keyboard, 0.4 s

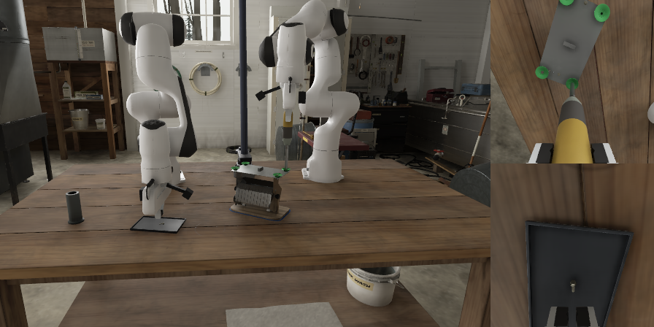R -266 431 977, 0 100 0, -3 0 -100, 7. L 141 143 1100, -1 100 0, 11 1 99, 32. Camera 473, 0 27 96, 100 -1 0

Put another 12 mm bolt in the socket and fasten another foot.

R> z2 L> f4 w1 x31
